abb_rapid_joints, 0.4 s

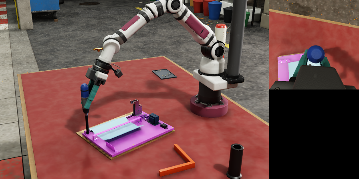R joints -5 40 83 -8 33 -9, 577 54 913, 47 5 -88, 10 -99 0, 29. Camera 795 1218 1456, -31 -87 -38, -94 34 -2
MoveAbsJ [-5.3,40.5,83.4,-8.0,32.9,-9.2], vmax, fine, tool0;
g_MoveTo 29.5;

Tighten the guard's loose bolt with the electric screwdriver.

MoveAbsJ [-5.3,41.1,83.3,-7.7,32.5,-9.1], vmax, fine, tool0;
g_MoveTo 0.2;
